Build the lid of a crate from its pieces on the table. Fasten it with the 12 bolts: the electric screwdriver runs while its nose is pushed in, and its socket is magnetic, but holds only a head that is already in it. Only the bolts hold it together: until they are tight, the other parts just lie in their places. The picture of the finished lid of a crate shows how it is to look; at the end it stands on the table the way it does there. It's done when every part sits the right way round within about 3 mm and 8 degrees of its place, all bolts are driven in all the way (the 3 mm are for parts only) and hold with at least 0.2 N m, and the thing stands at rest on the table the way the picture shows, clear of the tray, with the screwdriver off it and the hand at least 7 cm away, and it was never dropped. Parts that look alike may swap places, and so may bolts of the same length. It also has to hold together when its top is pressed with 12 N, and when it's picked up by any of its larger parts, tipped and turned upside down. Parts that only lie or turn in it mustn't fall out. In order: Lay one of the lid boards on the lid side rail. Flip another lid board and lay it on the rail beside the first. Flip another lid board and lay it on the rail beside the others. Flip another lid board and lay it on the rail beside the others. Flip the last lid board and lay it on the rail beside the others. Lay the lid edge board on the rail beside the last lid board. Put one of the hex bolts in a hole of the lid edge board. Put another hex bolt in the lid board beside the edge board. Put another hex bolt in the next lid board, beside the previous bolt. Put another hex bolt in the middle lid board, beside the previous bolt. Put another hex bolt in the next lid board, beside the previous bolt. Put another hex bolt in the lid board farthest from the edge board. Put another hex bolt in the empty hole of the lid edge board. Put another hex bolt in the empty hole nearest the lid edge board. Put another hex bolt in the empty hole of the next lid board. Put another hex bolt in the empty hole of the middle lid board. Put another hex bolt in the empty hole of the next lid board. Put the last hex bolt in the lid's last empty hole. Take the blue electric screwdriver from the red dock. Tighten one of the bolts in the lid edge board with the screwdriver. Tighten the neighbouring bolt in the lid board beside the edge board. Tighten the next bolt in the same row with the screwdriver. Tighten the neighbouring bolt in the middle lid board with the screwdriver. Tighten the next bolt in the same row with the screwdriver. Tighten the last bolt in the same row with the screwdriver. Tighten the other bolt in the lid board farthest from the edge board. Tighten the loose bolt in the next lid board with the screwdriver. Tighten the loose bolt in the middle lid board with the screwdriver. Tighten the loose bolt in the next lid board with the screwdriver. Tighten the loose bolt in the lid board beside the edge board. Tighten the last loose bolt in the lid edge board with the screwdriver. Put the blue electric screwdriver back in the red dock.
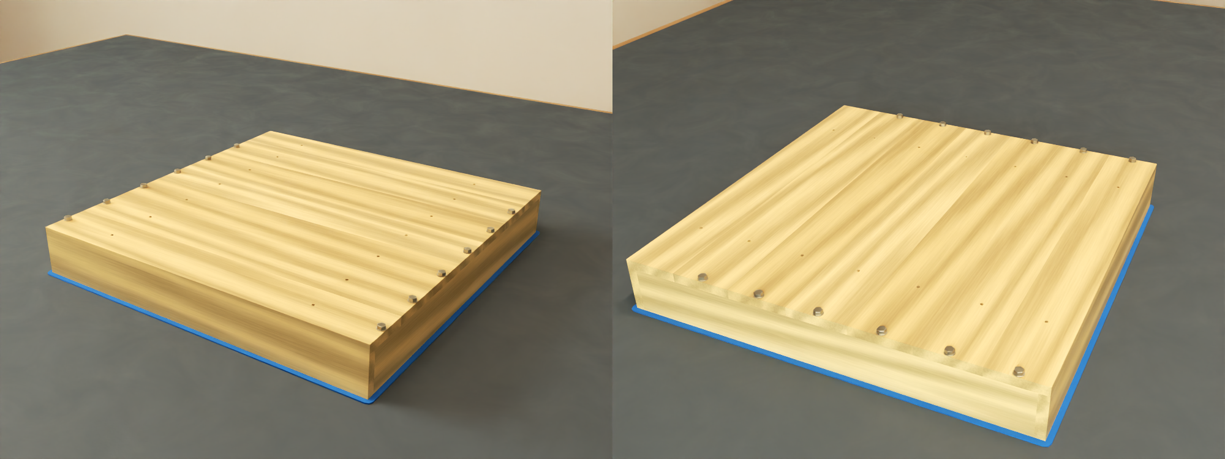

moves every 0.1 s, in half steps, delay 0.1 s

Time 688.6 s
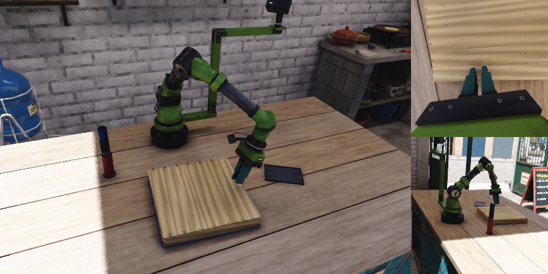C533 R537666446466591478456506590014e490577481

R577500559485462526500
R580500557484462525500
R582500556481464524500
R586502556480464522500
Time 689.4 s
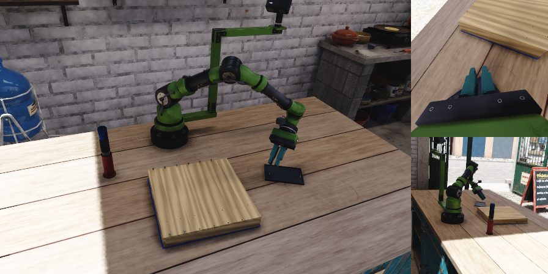C533 R573667471461565434415503553014e526589502

R588522555479470511500
R583526553481472510500
R576528550482476509500e542574562
R563528541487480505500e531574540
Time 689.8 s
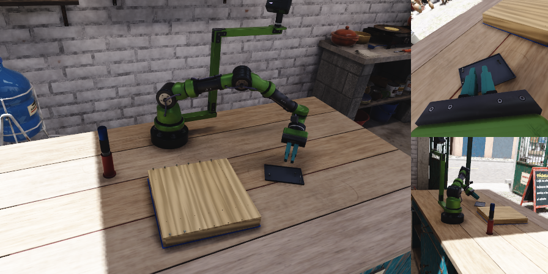C533 R592672483471550419406501533014e540603519

R546526530490486503500
R525520516495492503500e510540510
R510512506
hold
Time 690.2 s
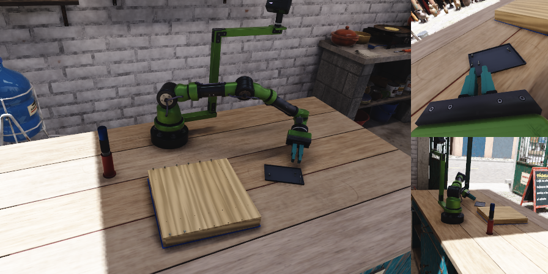C533 R600677489477544413403500525014e545616526

hold
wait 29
R500500500500500500496
hold
hold
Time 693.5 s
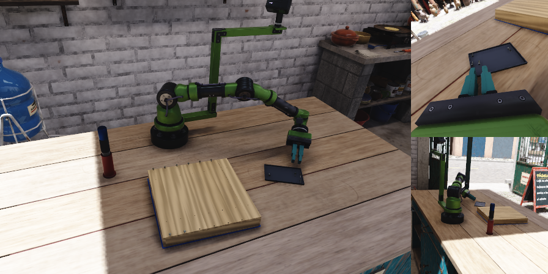C533 R600677488477544413403500525014e545617526

hold
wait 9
R501500497
R497502486
R493502470
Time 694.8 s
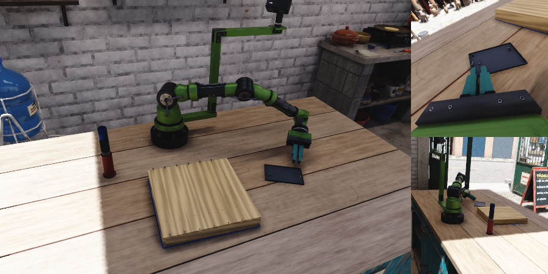C533 R600677488478544413403500525010e545617526

R488502452
R486502444500502500500
R488506456
R493512474
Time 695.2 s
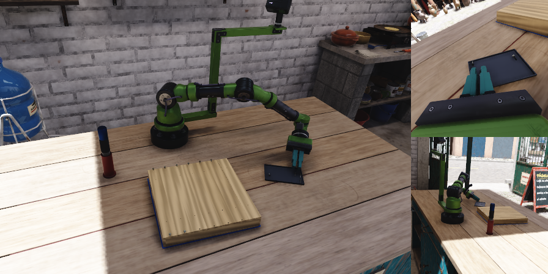C533 R598677478477544413403500526010e543615520

R498514488
R500514496
R500510500
hold
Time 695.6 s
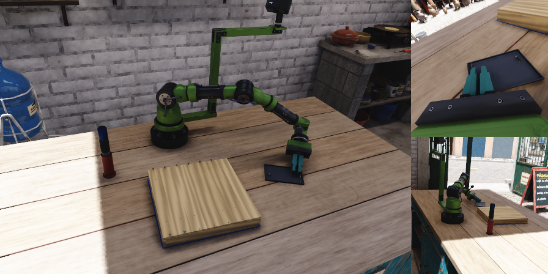C533 R597680475477544413403500526010e543616518

R500502500
R500502500
hold
hold
hold
R500502500500500500490
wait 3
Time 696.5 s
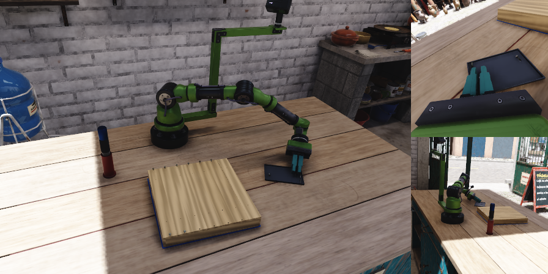C533 R597681475477544413403500526007e543617518

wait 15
R497496499502502499500
R492486498
R479472491504506495500e486466474
R463464481506512490500
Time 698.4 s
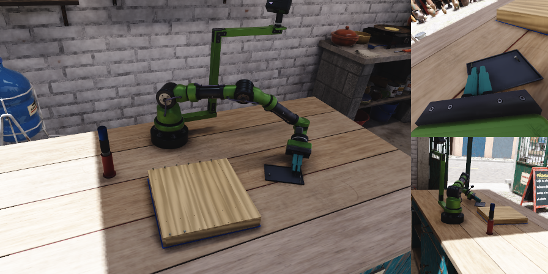C533 R596679475476545414404500527006e543615517

R440460473510520485500
R423460466514526484500
R414464462516530480500
R409470460516534475500e427436428
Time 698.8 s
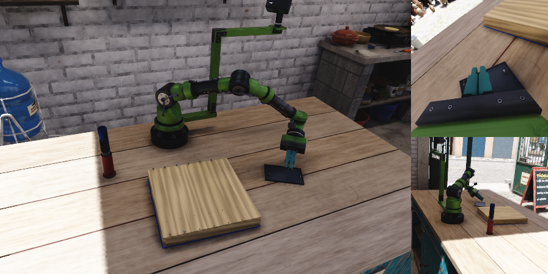C533 R584671470470554421408507539006e535601506

R404478460515538474500
R403484459517540473500
R407490457516544471500e408462433
R410496455515546469500
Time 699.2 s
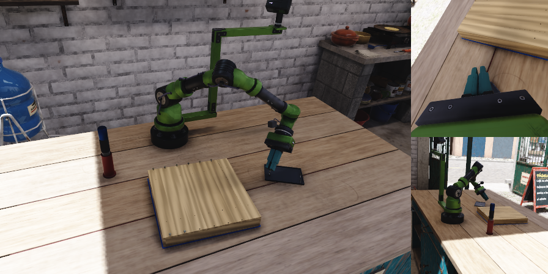C533 R564666461464569437425518563006e518587491

R415500455514546467500
R422500455514546467500
R430500453513546468500e406490459
R435500451510546468500
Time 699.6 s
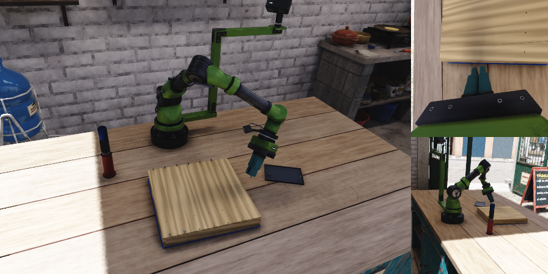C533 R545666451464584459456524587006e497582480

R440500446508546468500
R442500442508546468500
R446500436508546468500e416512479
R447500431505546468500
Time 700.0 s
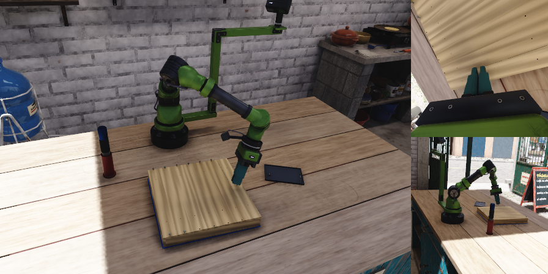C533 R532666440475594476495524597006e477581474

R446500424504546469500
R446500420504544469500
R444502416502544470500e433532486
R445500414503544471500
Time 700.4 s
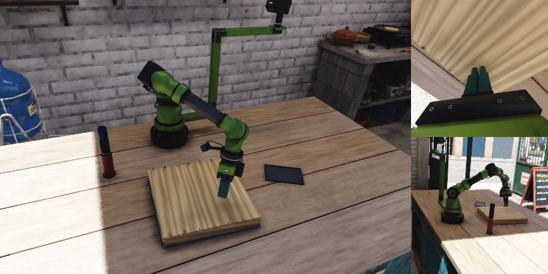C533 R519666421494599486538515591006e458588469

R446498415501540472500
R449498421500536475500
R458504434499530480500
R469508451499522485500
